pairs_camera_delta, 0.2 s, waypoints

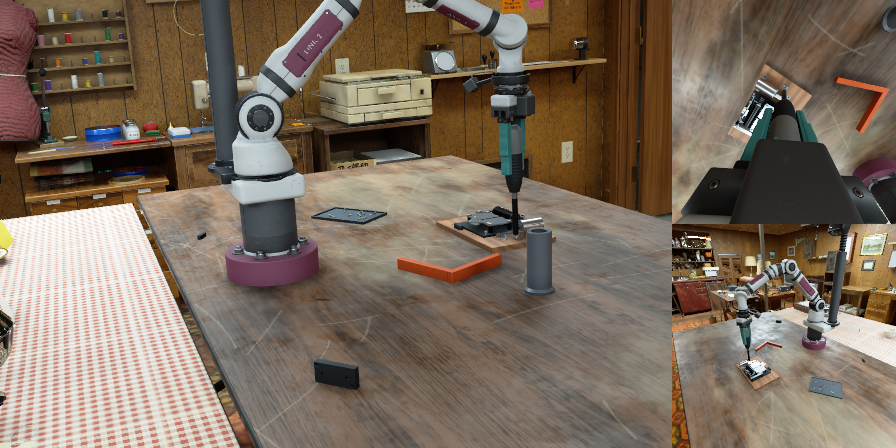R 333 -108 1527, 8 96 26, -68 24 -69, 33. Camera 450, -7 -97 -25

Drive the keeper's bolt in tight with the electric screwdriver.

position x=+3 y=+1 z=+0 rotation rx=-0.1 ry=-0.2 rz=+0.8 grip=-10
